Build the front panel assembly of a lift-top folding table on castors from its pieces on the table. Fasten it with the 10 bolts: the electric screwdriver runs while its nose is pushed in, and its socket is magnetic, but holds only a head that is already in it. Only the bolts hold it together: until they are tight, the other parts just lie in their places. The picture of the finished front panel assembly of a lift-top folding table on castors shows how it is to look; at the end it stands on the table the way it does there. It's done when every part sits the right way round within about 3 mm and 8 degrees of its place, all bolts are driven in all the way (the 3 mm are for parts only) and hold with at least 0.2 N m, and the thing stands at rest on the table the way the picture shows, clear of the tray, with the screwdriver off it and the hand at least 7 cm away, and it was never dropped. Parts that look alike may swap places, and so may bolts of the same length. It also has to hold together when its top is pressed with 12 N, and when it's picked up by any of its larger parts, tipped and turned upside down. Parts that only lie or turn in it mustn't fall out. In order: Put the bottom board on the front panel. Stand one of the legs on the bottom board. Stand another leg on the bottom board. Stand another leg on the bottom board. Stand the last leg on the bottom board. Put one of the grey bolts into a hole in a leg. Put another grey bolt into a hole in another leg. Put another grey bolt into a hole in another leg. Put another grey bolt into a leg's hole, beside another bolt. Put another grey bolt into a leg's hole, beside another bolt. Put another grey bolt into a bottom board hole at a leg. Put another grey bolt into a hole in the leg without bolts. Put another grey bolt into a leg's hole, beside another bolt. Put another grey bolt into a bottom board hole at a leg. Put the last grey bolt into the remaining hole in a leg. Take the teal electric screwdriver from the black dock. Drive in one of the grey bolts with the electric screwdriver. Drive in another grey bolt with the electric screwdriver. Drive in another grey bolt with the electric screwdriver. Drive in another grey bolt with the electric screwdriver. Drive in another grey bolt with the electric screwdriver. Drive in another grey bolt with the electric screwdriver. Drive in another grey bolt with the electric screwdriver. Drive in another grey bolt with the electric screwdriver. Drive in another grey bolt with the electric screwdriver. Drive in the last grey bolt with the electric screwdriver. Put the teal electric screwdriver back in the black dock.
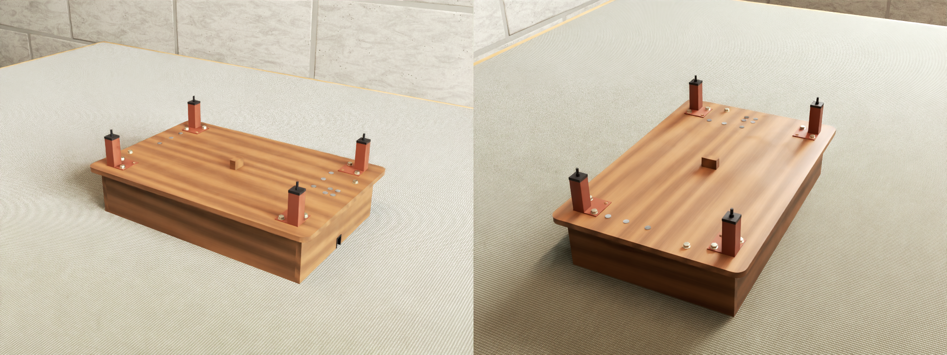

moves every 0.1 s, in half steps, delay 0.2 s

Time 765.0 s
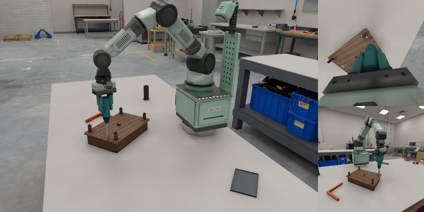C522 R440612513500600500421500439037e504508536

hold
hold
hold
hold
hold
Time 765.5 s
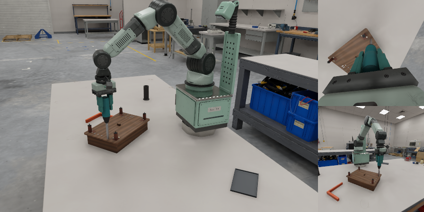C522 R440612514500600500421500439037e503508537

hold
hold
hold
hold
R502506499503500501500
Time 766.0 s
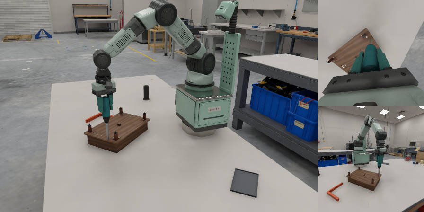C522 R440612514500600500421500439037e503508537

R504500494505500502500
R507498486512500503500
R512502473523500507500
R516508462529500511500
R517510460532500512500
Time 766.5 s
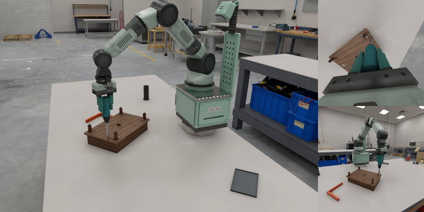C522 R441611511498600507421502439037e507509531

R516514462531500510500
R515516465528500509500
R512508473521500508500
R509486490505504502500
R501466508489508494500
